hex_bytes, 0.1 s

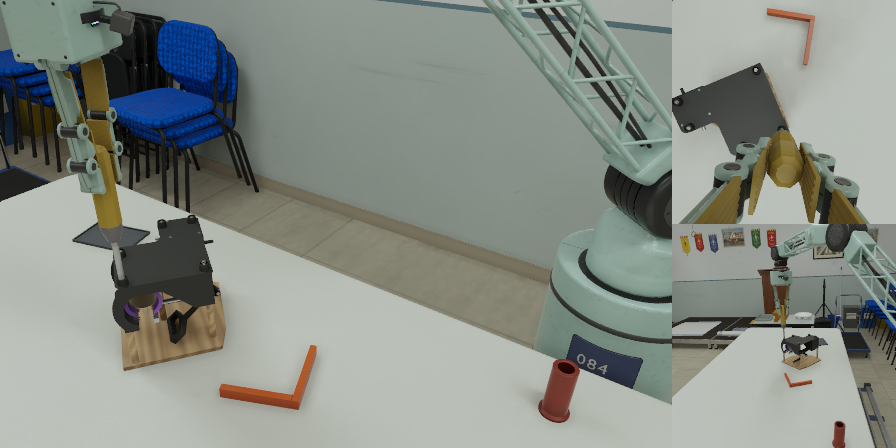R -331 336 733, 2 100 -2, -18 -1 -98, 31. Base. Camera 1461, 1 49 87, 100 -2 0

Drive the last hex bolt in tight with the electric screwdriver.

800800800800800800FFF800800800
